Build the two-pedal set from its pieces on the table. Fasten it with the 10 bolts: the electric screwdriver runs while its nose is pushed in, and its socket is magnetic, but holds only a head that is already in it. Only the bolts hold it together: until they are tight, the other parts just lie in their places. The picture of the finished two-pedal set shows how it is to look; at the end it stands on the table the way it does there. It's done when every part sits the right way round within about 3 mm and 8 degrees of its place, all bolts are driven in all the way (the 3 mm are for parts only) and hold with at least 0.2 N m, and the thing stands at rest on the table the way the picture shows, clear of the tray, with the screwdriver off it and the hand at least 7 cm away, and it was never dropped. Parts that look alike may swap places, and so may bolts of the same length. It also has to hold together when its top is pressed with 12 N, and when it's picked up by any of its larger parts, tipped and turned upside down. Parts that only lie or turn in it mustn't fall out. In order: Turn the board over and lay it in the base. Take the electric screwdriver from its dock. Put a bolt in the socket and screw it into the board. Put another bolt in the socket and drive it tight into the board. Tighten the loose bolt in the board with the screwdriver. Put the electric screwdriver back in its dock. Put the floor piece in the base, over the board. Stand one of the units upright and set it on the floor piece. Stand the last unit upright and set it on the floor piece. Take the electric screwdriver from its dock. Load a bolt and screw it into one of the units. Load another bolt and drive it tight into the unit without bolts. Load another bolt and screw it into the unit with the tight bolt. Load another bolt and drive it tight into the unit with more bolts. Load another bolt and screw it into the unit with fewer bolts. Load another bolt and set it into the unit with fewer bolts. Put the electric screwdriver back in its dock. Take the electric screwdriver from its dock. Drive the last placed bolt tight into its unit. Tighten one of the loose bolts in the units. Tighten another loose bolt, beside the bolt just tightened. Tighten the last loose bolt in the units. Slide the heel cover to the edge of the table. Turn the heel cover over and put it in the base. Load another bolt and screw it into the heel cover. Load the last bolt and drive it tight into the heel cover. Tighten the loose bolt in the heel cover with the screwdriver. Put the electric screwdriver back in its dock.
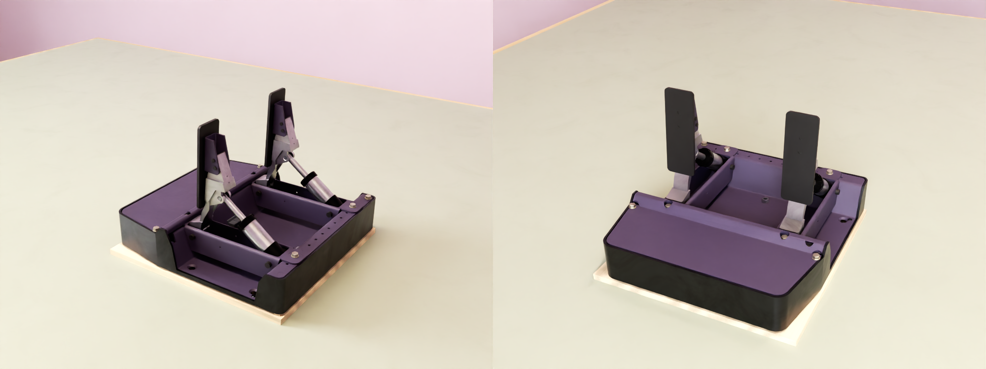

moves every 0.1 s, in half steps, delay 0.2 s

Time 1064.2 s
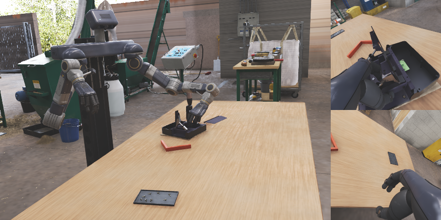C514 R408584614499600501571501429041t515519624i523575625m506575625r490540567l479539560e352599642 L533635708475595520561499579021t516471624i523435625m506435625r489457556l478458551e509588767

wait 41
Lm500507497
hold
hold
hold
hold
L500498500499500502500
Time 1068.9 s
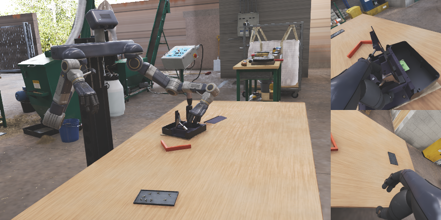C514 R408584614499600501571501429041t515519624i523575625m506575625r490540567l479539560e352599642 L533635708475595520561499579021t515471624i523435625m506435625r489457556l478458551e509588767

hold
L498498499
L497500501
L497502501
L497502501
L497502501
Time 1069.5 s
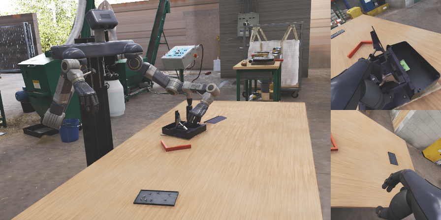C514 R408584614499600501571501429041t515519624i523575625m506575625r490540567l479539560e352599642 L533636708474595520561500579021t515471624i523435625m506435625r489457556l478458551e509587767

hold
hold
hold
hold
Lm500506498
